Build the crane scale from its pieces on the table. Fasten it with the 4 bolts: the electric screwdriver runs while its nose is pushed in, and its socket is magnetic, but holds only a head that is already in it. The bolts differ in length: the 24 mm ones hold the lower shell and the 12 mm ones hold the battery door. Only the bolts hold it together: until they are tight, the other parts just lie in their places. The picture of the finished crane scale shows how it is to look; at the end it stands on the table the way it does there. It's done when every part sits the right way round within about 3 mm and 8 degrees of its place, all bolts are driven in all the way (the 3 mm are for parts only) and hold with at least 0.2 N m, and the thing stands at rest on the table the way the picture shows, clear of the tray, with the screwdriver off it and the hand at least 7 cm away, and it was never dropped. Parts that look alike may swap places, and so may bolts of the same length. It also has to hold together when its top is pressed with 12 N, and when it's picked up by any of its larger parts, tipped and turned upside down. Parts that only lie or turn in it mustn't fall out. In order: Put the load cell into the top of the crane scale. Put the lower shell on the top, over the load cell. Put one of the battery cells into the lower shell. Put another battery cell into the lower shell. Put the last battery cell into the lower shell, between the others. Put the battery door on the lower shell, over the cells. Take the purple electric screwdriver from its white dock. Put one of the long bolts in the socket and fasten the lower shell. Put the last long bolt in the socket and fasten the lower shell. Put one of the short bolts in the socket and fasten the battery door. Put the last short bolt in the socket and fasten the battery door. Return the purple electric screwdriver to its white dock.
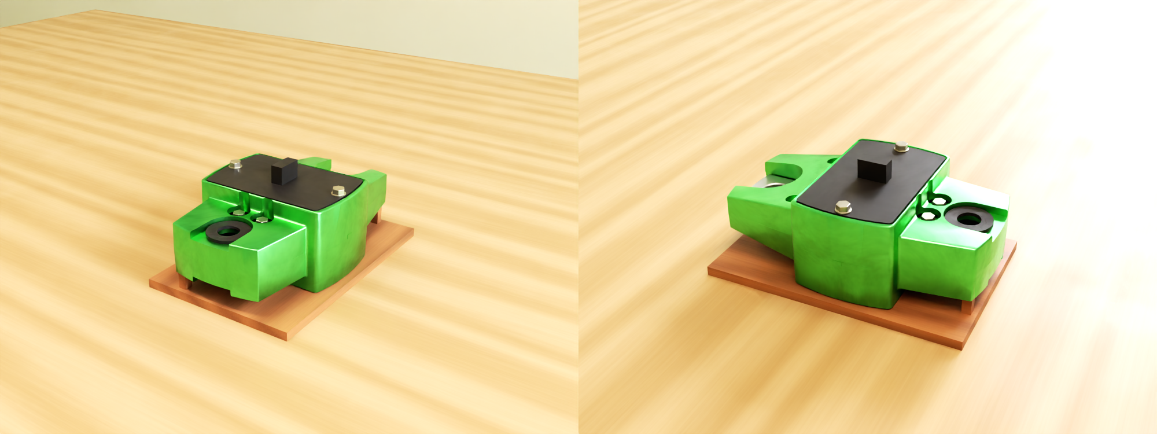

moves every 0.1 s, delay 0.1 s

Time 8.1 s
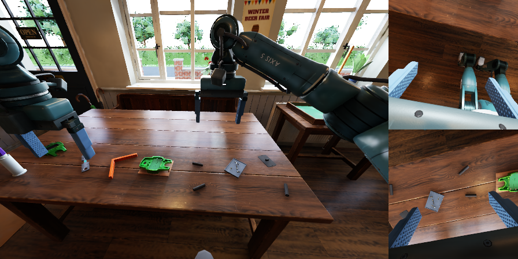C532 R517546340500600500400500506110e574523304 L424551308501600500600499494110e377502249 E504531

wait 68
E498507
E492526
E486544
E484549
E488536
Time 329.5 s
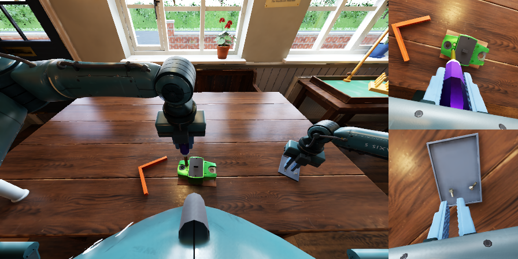C543 R601625326500600500585500448014e629539263 L491576315500599517600500503028e416524308 E500543

L500505501
L500505501
L500505501
L500504500
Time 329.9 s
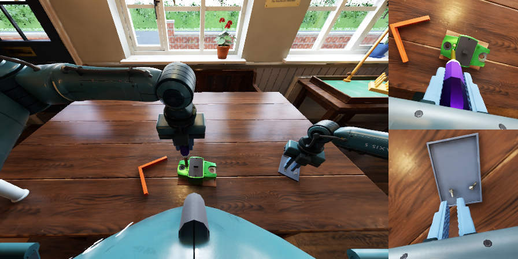C543 R601625326500600500585500448014e629539263 L491578316500598517600499503028e416526308 E500543

L500503500
L500502500
L500503501
L500503500
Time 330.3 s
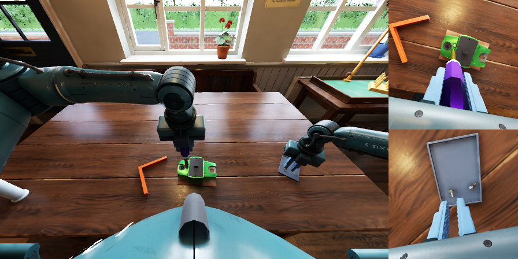C543 R601625326500600500585500448014e629539263 L491579316500598517600499503028e416526308 E500543

L500499500
hold
hold
hold
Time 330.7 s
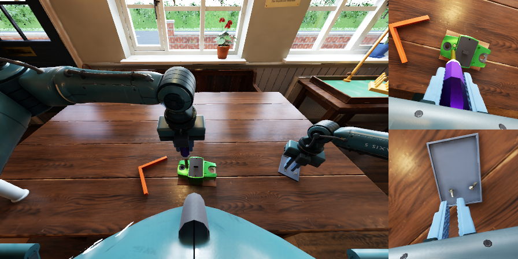C543 R601625326500600500585500448014e629539263 L491579316500598517600499503028e416526308 E500543

hold
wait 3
L500500499
L500500498
L500501498
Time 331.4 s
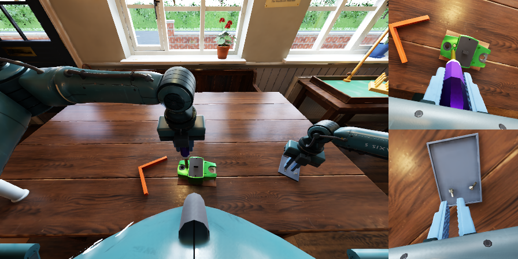C543 R601625326500600500585500448014e629539263 L491579316500598517600499503028e416526308 E500543

L500501498
L500501498
L500501498
L499501498
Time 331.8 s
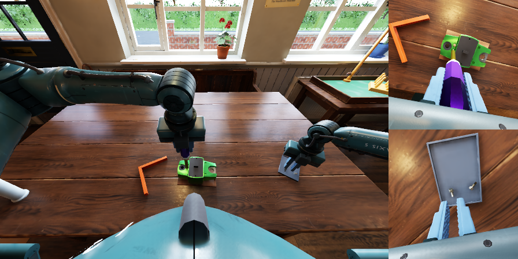C543 R601625326500600500585500448014e629539263 L491580315500598518600499503028e416526308 E500543

L499500500498500500500
L500499505496500500500
L500497509494500500500
L500498511493500500500
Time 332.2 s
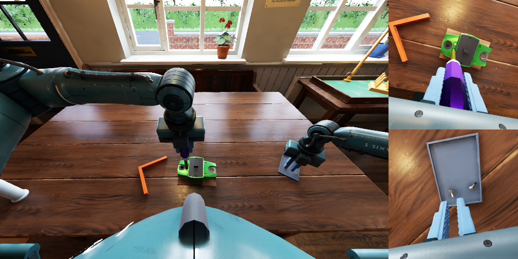C543 R601625326500600500585500448014e629539263 L491580315500599515600499503028e416527308 E500543

L500498511493500500500
L500499511493500500500
L500499511494500500500
L500499509495500500500
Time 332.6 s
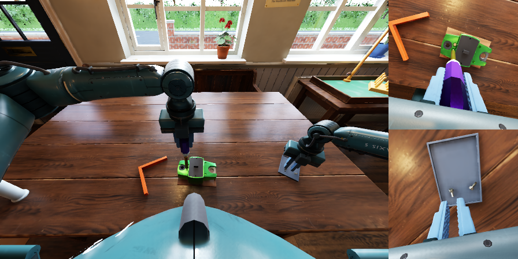C543 R601625326500600500585500448014e629539263 L491579321500600504600499503028e417529309 E500543

L500499505497500500500
hold
hold
hold
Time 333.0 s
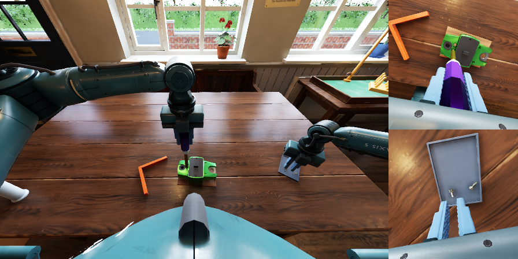C543 R601625326500600500585500448014e629539263 L491579322500600500600500503028e417529309 E500543

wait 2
L501501500
L501503500
L500505501
L500504501
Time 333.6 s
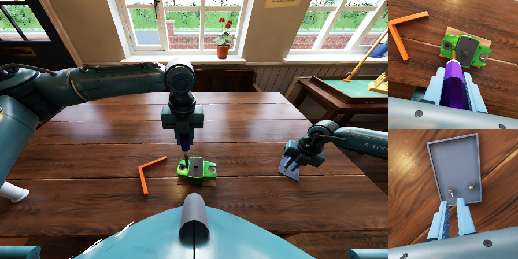C543 R601625326500600500585500448014e629539263 L491580323500600500600500503028e417530309 E500543

L500503501
hold
hold
hold
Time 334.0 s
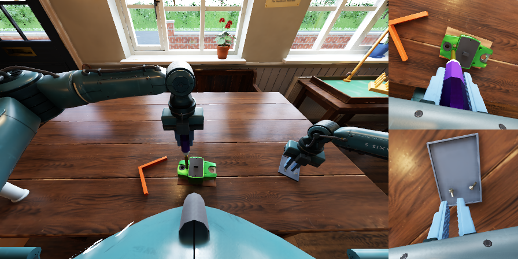C543 R601625326500600500585500448014e629539263 L491582323500600500600500503028e417531309 E500543

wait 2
L500502500
L500504500
L500505500
L500504500
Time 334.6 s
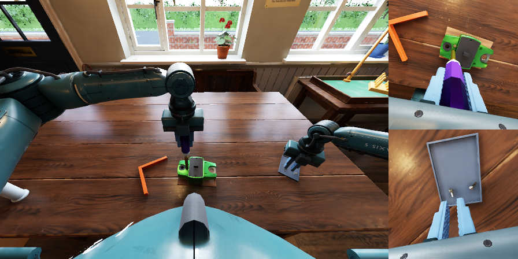C543 R601625326500600500585500448014e629539263 L491583323500600500600500503028e417532309 E500543

L500505500
hold
L500504501
hold
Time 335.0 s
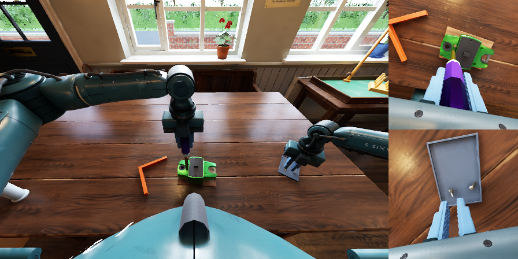C543 R601625326500600500585500448014e629539263 L491584323500600500600500503028e417532310 E500543

L500504501
hold
hold
L500504501
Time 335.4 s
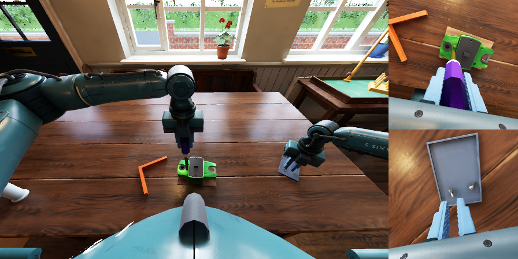C543 R601625326500600500585500448014e629539263 L491584323500600499600500503028e417532310 E500543

hold
L500504501
hold
L500504501
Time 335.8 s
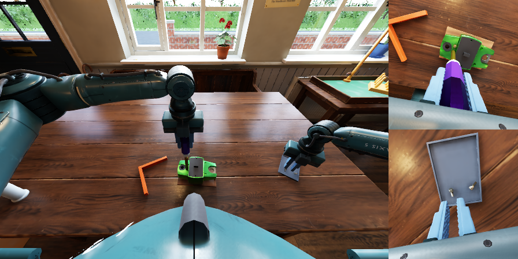C543 R601625326500600500585500448014e629539263 L491584323500600499600500503028e417532310 E500543

hold
L500504501
hold
L500505501
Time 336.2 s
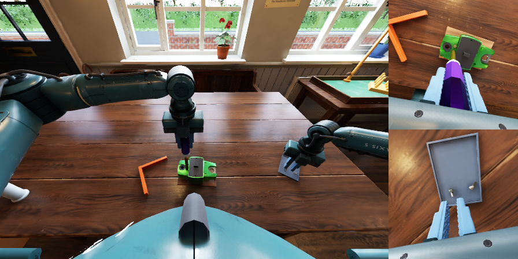C543 R601625326500600500585500448014e629539263 L491584323500600499600500503028e417532310 E500543

hold
L500504501
hold
hold
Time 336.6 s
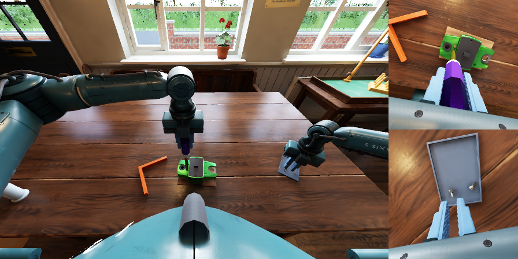C543 R601625326500600500585500448014e629539263 L491585323500600499600500503028e417532310 E500543

L500504501
hold
hold
L500504501
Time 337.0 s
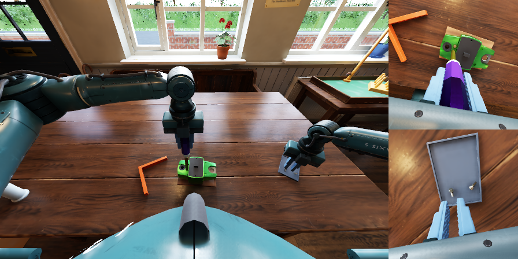C543 R601624326500600500585500448014e629539263 L491585323500600499600500503028e417532310 E500543

L500505501
hold
L500504501
hold
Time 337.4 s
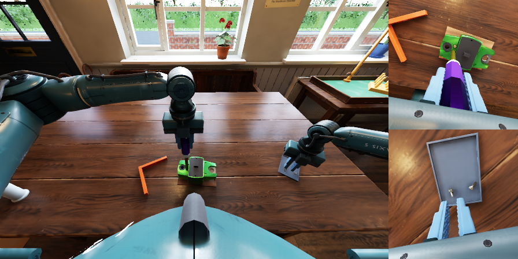C543 R601624326500600500585500448014e629539263 L491585323500600499600500503028e417533310 E500543

hold
L500504501
hold
L500505501
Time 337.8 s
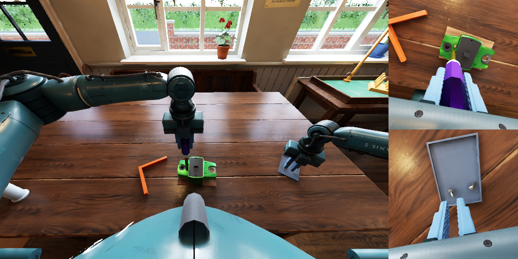C543 R601624326500600500585500448014e629539263 L491585323500600499600500503028e417533310 E500543

hold
L500504501
hold
L500504501
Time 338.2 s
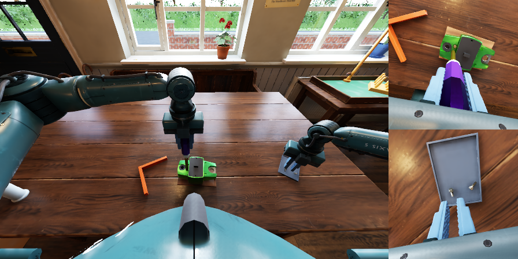C543 R601624326500600500585500448014e629539263 L491585323500600499600500503028e417533310 E500543

hold
hold
L500504501
L500505501
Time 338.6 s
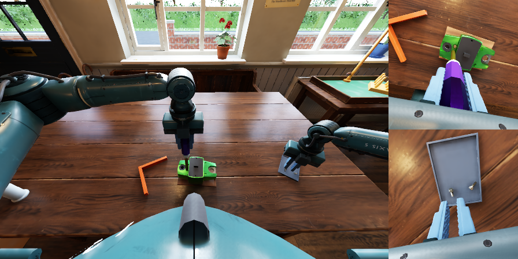C543 R601624326500600500585500448014e629539263 L491585323500600499600500503028e417533310 E500543

hold
L500504501
hold
L500504501
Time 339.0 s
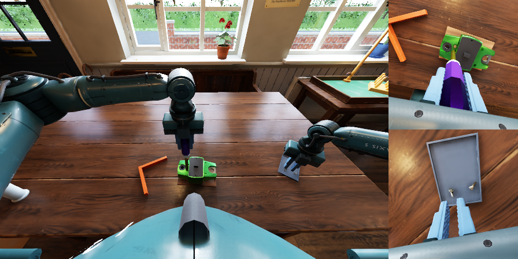C543 R601624326500600500585500448014e629539263 L491586323500600499600500503028e417533310 E500543

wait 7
L500503501
L500500501
L500499501
L500499501
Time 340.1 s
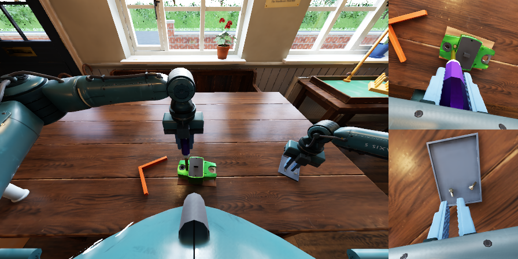C543 R601624326500600500585500448014e629539263 L491585323500600499600500503028e417533310 E500543

L500498501
L500498501
L500496500
L500494500
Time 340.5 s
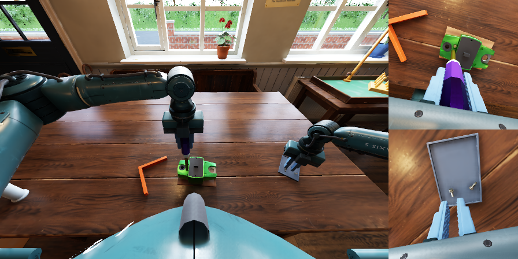C543 R601624326500600500585500448014e629539263 L491585323500600499600500503028e417533309 E500543

L500490501
L500488501
L500485500
L501482499
